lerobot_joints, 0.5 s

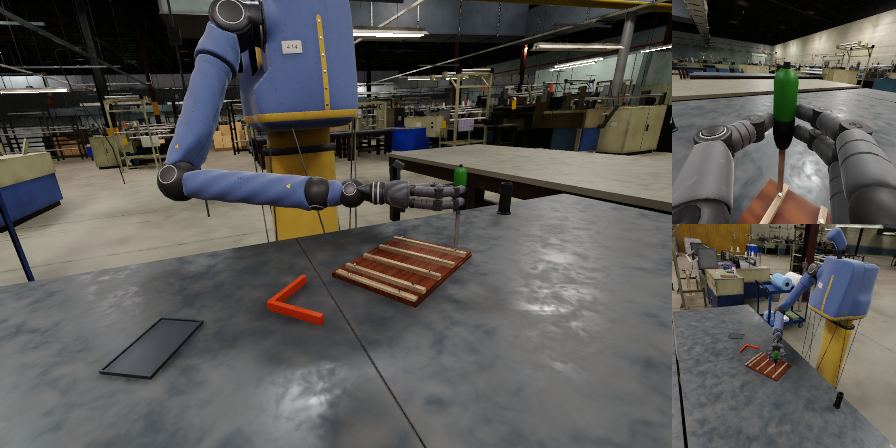R joints 24 27 -65 103 2 -1 124, 687 221 179, 49 87 -1, 87 -49 -1, 23, tips 0 -23 176, 15 22 177, -15 22 177. Torso joints 843. Base. Camera 1343 -292 374, -91 27 -31, 30 95 -6
{"j1.pos": 24.4, "j2.pos": 26.7, "j3.pos": -65.3, "j4.pos": 102.5, "j5.pos": 2.0, "j6.pos": -0.8, "j7.pos": 123.6, "grip.pos": 15, "thumb_x.pos": 0.0, "thumb_y.pos": -23.1, "thumb_z.pos": 176.3, "index_x.pos": 15.2, "index_y.pos": 22.1, "index_z.pos": 177.4, "middle_x.pos": -15.2, "middle_y.pos": 22.5, "middle_z.pos": 177.2, "t1.pos": 843.4, "forward.pos": 0.0, "left.pos": 0.0, "turn_left.pos": 0.0}

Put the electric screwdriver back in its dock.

{"j1.pos": 26.5, "j2.pos": 27.7, "j3.pos": -63.7, "j4.pos": 108.5, "j5.pos": 0.0, "j6.pos": -6.8, "j7.pos": 126.2, "grip.pos": 5, "thumb_x.pos": 0.0, "thumb_y.pos": 1.1, "thumb_z.pos": 166.2, "index_x.pos": 15.2, "index_y.pos": 3.0, "index_z.pos": 170.3, "middle_x.pos": -15.2, "middle_y.pos": 3.2, "middle_z.pos": 169.9, "t1.pos": 842.5, "forward.pos": 0.0, "left.pos": 0.0, "turn_left.pos": 0.0}
